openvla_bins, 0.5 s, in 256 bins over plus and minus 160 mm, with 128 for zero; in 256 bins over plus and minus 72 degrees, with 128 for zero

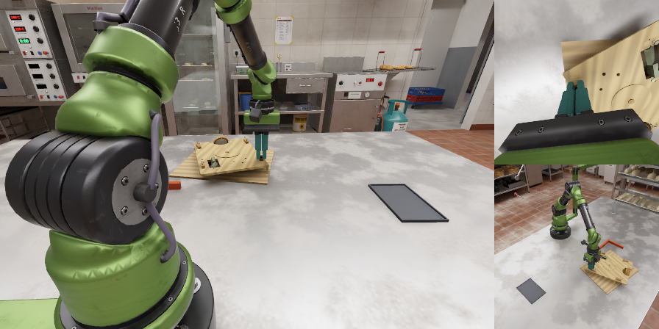R 41 -31 665, 2 91 42, -100 0 5, 6. Camera 314, -1 -90 -43

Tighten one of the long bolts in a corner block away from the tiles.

125 128 130 129 194 159 17
